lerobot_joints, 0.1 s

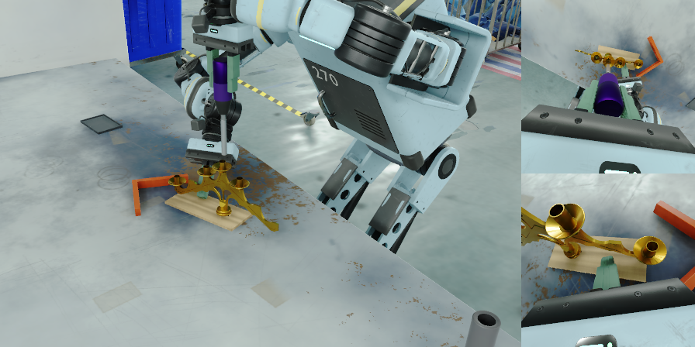R joints 81 28 -75 116 26 -63 44, 505 11 781, 54 47 -69, 66 -76 0, 0. L joints 141 25 -84 95 108 -103 -87, 486 88 1064, 2 0 -100, 35 -94 0, 36. Torso joints 354. Base. Camera 1000 1012 1442, -48 -73 -48, -84 54 1
{"right_j1.pos": 81.1, "right_j2.pos": 28.4, "right_j3.pos": -75.4, "right_j4.pos": 115.6, "right_j5.pos": 25.9, "right_j6.pos": -63.3, "right_j7.pos": 44.1, "right_grip.pos": 0, "left_j1.pos": 140.9, "left_j2.pos": 24.7, "left_j3.pos": -83.9, "left_j4.pos": 94.6, "left_j5.pos": 108.4, "left_j6.pos": -102.5, "left_j7.pos": -86.8, "left_grip.pos": 33, "t1.pos": 353.6, "forward.pos": 0.0, "left.pos": 0.0, "turn_left.pos": 0.0}

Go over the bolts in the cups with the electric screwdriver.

{"right_j1.pos": 81.0, "right_j2.pos": 28.3, "right_j3.pos": -75.7, "right_j4.pos": 115.0, "right_j5.pos": 26.3, "right_j6.pos": -63.2, "right_j7.pos": 44.0, "right_grip.pos": 0, "left_j1.pos": 141.0, "left_j2.pos": 24.5, "left_j3.pos": -83.8, "left_j4.pos": 94.4, "left_j5.pos": 108.6, "left_j6.pos": -102.7, "left_j7.pos": -86.7, "left_grip.pos": 0, "t1.pos": 353.3, "forward.pos": -0.2, "left.pos": 0.0, "turn_left.pos": 0.0}
